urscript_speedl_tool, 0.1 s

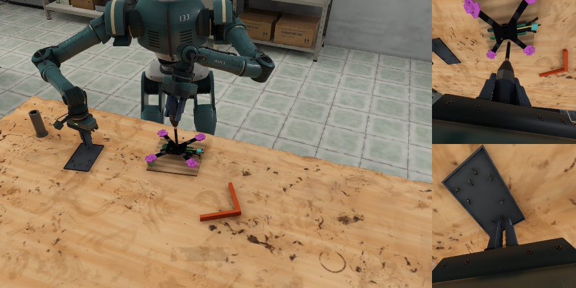R -493 878 1074, 1 100 0, -88 1 47, 7. L -144 693 995, -25 89 -38, 84 0 -55, 34. Base. Camera 905, 0 63 77, 100 0 0

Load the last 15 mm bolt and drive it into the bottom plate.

speedl(in_tool([-0.005, -0.054, -0.059, 0.00, 0.00, -0.44]), a=5) # right
rq_move(235) # right
speedl(in_tool([0.000, 0.000, 0.000, 0.00, 0.00, 0.00]), a=5) # left
rq_move(255) # left
set_base([0.000, 0.000, 0.00])
